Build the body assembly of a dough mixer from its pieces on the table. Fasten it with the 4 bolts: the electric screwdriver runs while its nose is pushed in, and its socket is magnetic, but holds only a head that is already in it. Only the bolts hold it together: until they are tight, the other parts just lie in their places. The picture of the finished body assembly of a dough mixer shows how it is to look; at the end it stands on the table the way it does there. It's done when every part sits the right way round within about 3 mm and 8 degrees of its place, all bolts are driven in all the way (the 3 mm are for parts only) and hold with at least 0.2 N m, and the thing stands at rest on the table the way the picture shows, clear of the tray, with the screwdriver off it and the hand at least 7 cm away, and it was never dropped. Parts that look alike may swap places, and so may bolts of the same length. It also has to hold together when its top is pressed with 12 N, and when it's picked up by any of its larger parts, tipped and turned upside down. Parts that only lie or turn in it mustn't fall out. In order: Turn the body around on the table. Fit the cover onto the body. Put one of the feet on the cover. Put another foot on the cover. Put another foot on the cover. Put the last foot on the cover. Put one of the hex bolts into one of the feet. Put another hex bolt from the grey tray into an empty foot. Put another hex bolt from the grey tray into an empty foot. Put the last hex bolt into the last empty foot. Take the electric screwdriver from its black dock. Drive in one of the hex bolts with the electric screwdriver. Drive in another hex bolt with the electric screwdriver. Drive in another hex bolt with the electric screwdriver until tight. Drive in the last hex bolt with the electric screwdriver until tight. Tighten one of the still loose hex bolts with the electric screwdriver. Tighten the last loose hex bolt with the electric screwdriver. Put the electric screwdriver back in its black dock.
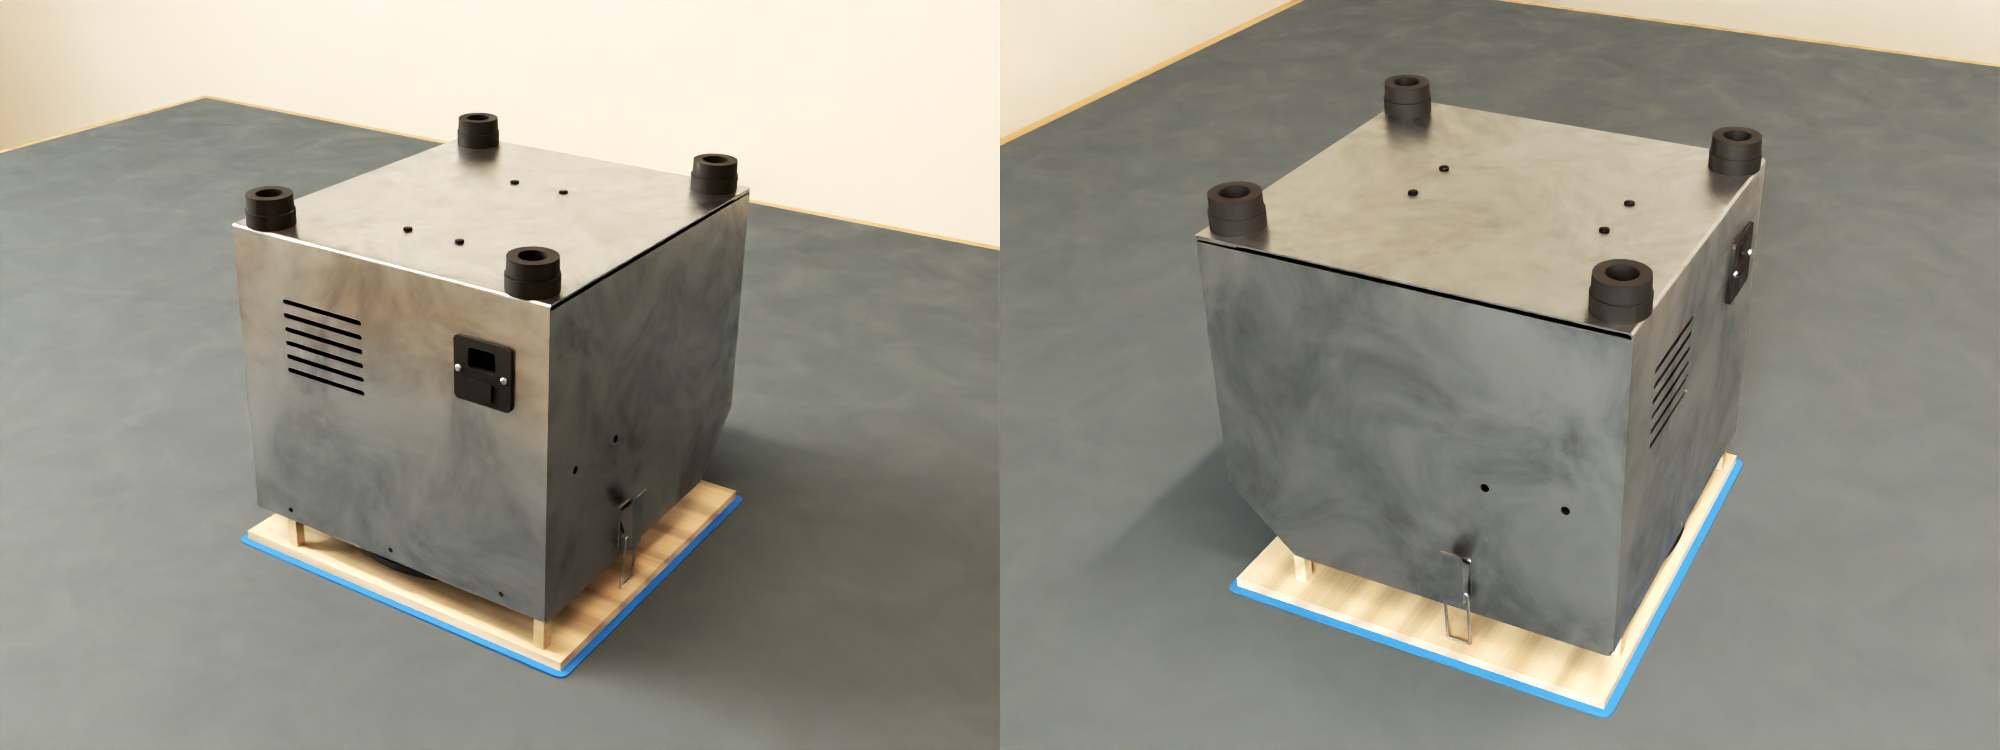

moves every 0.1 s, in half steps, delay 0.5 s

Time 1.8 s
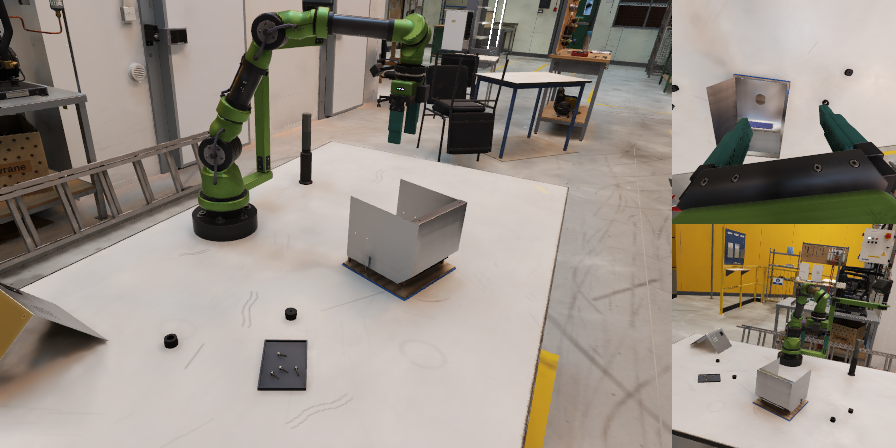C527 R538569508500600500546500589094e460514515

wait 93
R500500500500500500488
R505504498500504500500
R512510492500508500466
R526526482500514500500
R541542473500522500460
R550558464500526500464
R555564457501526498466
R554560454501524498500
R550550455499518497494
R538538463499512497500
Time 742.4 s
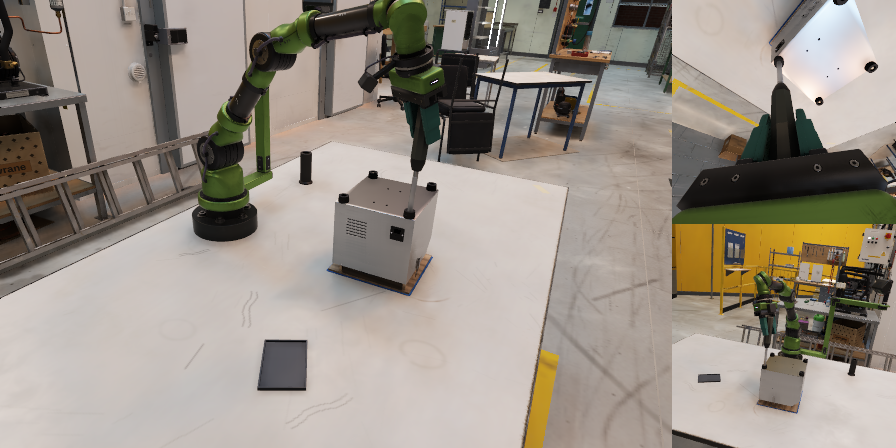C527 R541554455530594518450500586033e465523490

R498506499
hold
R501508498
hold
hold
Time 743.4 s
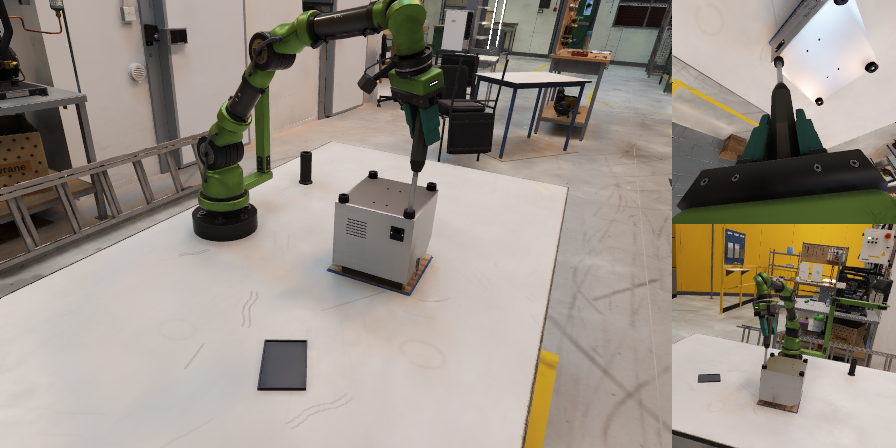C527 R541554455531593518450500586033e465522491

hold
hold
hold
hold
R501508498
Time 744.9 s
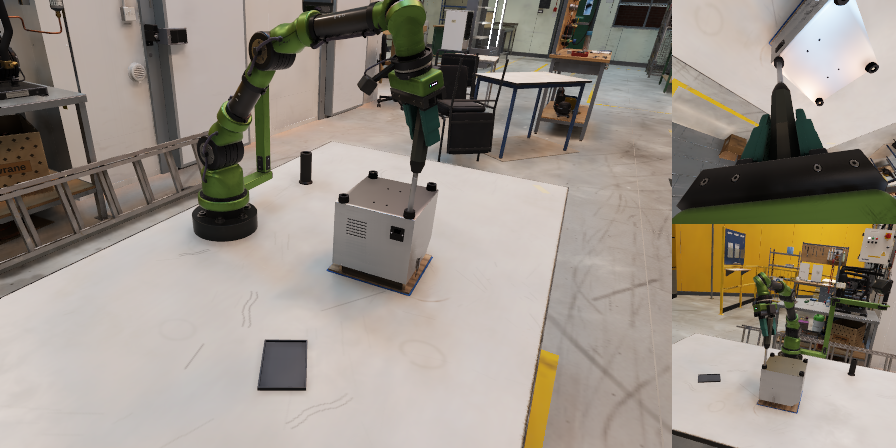C527 R541555455531593518450500586033e464522491

R501508498
hold
hold
hold
hold
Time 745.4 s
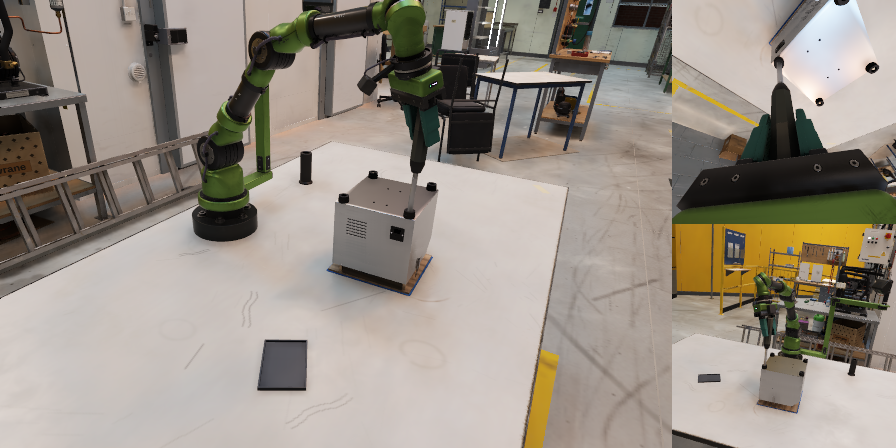C527 R541555455531593518450500586033e464522491

hold
hold
hold
hold
hold
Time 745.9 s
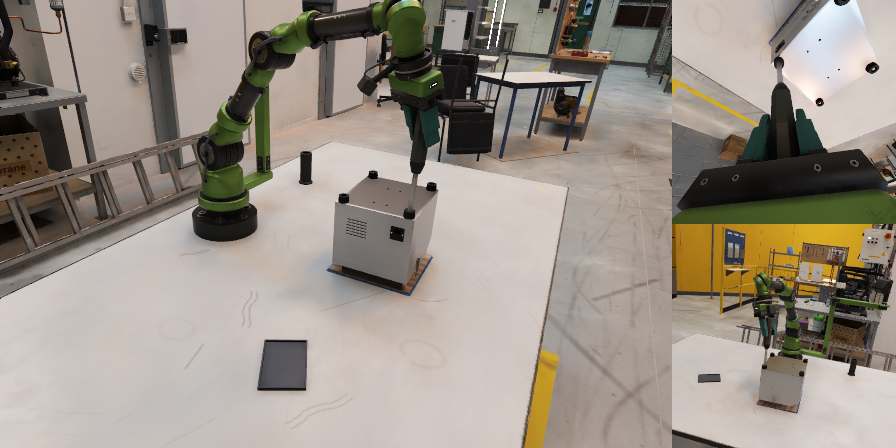C527 R541555455531593518450500586033e464522491

hold
R500502500
R502500501
R502500501
R500500500
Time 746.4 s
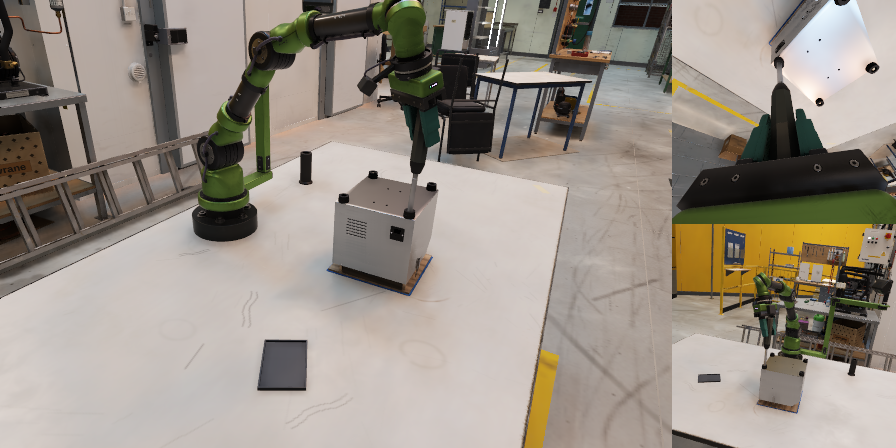C527 R541555455531593518450500586033e464522491

hold
hold
hold
hold
hold
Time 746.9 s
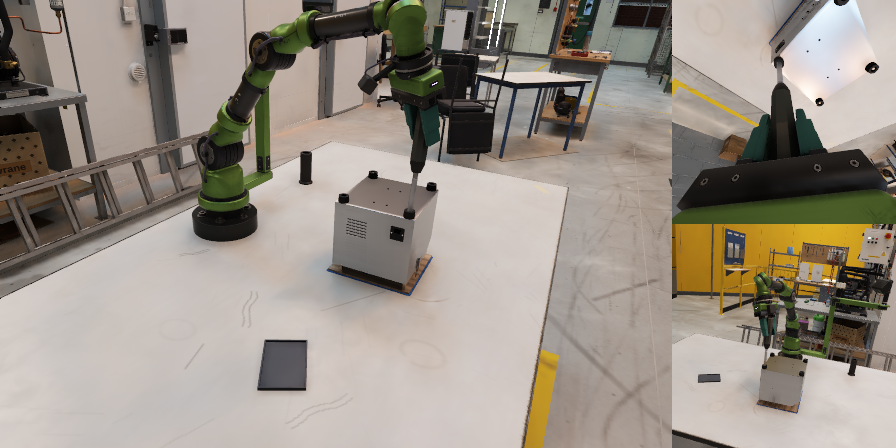C527 R541555455530594518450500586033e465522491

hold
hold
R500504500
R498506499
R498508499
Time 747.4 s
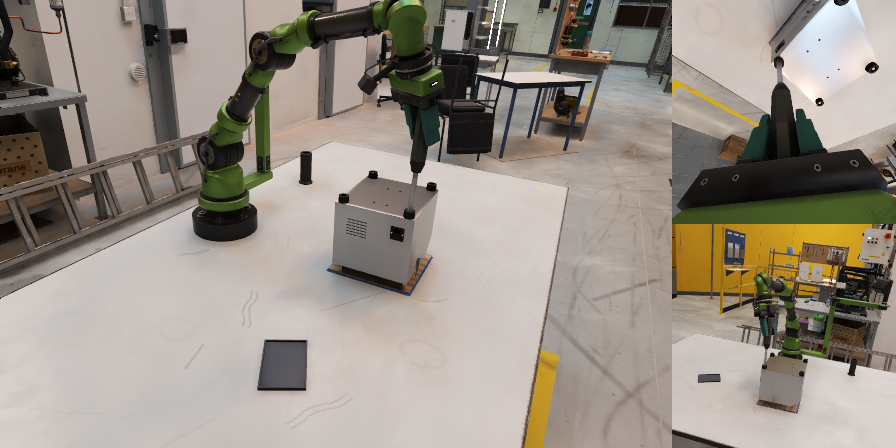C527 R541555455530594518450500586033e465522491

R501508498
R501508498
R501508498
hold
hold
